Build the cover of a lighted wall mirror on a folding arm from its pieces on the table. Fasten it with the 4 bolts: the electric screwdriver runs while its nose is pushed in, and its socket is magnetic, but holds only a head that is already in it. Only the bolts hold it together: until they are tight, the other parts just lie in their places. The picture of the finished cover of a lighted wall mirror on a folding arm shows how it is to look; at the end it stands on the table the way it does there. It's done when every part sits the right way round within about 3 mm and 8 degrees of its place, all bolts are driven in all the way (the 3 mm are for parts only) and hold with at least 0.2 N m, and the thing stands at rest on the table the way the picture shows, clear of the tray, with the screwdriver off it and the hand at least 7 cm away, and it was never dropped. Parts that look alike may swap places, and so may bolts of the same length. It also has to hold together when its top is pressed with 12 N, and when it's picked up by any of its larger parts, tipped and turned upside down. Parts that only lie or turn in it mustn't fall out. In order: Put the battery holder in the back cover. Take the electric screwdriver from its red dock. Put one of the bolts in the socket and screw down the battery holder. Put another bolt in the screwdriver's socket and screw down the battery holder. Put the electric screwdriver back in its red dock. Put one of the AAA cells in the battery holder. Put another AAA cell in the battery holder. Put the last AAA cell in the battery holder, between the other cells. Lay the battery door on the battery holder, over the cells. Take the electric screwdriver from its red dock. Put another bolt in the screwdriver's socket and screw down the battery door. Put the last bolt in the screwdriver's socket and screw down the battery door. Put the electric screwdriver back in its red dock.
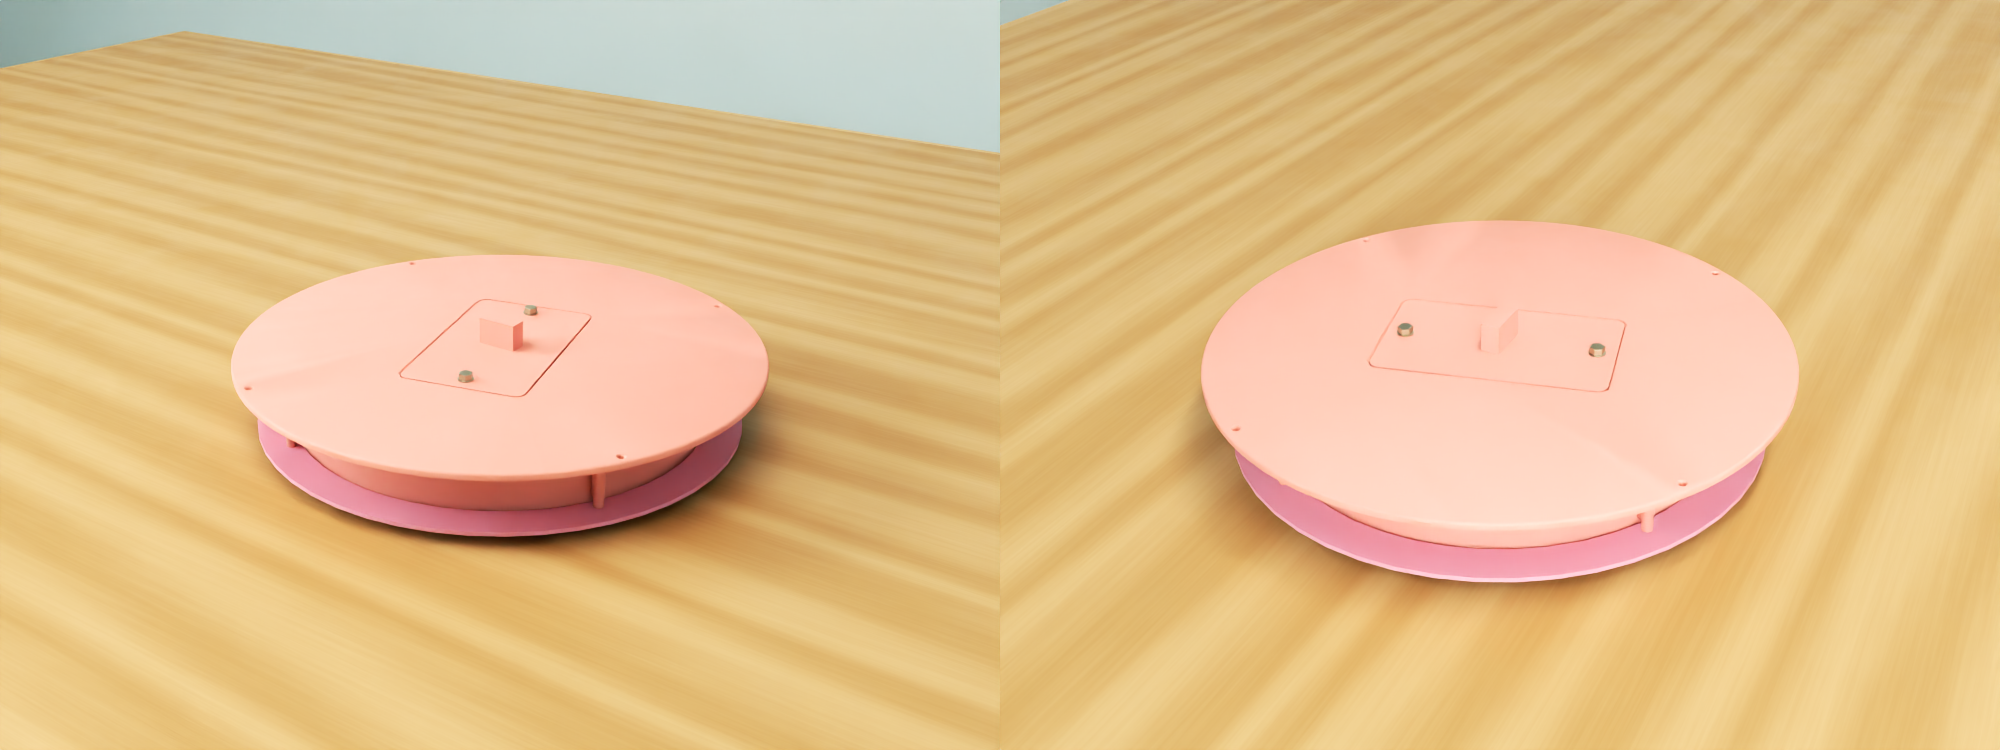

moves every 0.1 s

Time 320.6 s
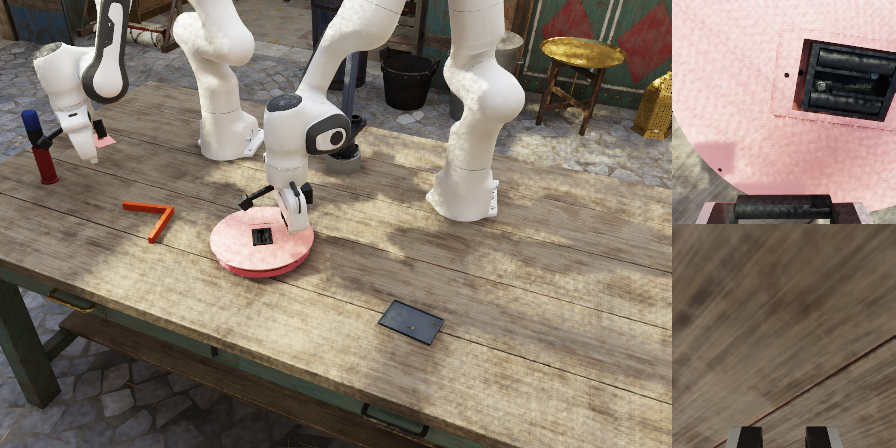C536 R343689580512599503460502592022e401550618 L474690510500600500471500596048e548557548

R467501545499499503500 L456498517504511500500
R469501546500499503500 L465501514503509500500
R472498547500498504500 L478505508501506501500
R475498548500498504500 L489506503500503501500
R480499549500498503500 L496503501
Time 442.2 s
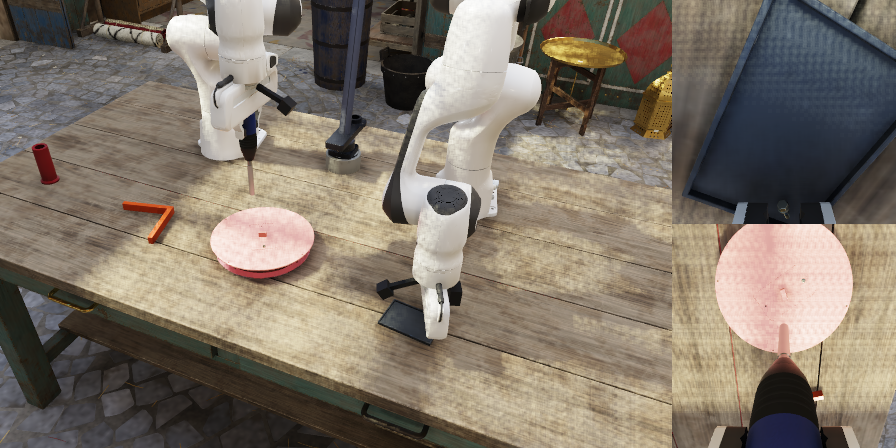C536 R457637517499600499461499408037e429547627 L550708455501600500504500600016e569563515

L500508501
L500505500
hold
L500501500
hold
L500500500500500500496
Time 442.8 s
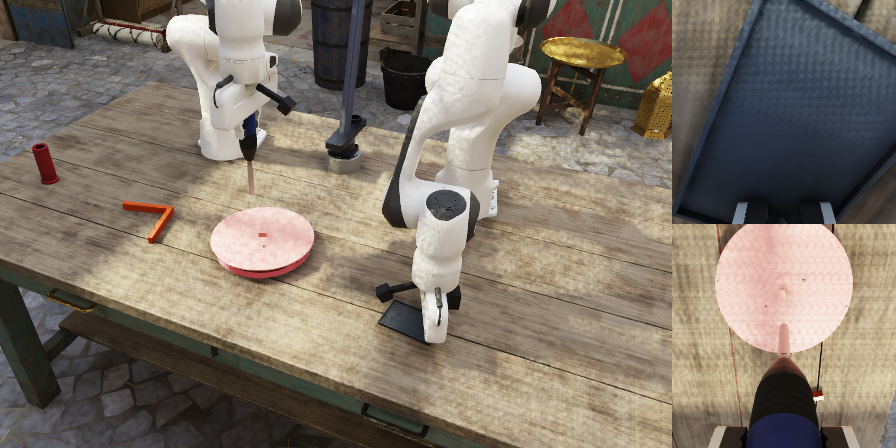C536 R457637517499600500461499408037e429547627 L550710455501600500505500600016e568565513

hold
hold
L500500500500500500497
hold
L500500500500500500497
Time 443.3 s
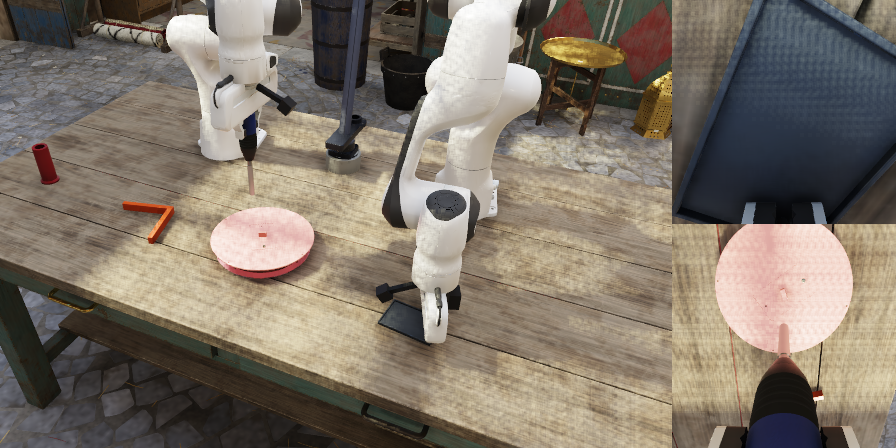C536 R457637517499600500461499408037e429547627 L550710455501600500505500600007e568565513

hold
hold
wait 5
Le482501506
hold
hold
